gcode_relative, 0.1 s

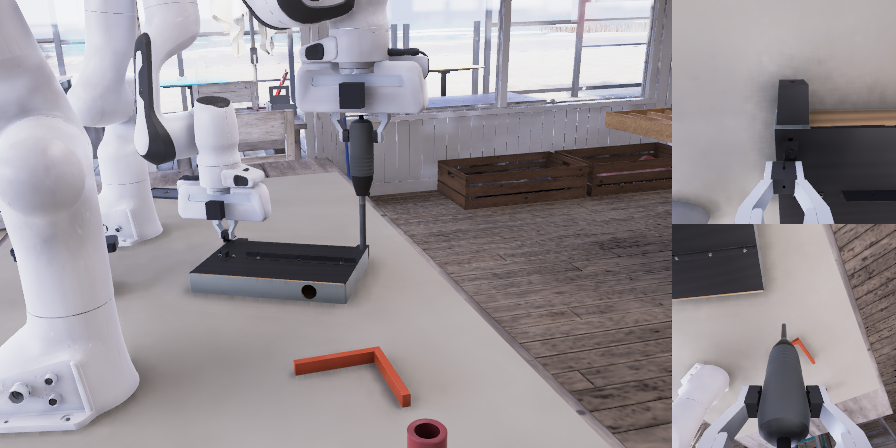R 495 -270 322, 0 0 -100, 85 -53 0, 38. L 284 94 65, 0 -1 -100, 89 -46 1, 0. Camera 260 -1189 486, 19 93 -31, 98 -21 -4

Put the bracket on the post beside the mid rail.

T1 G91 G1 X0.0 Y0.0 Z0.0 A0.0 B0.0 C0.0 S0.0
T2 G91 G1 X0.0 Y0.4 Z-0.5 A0.2 B0.3 C0.2 S0.0
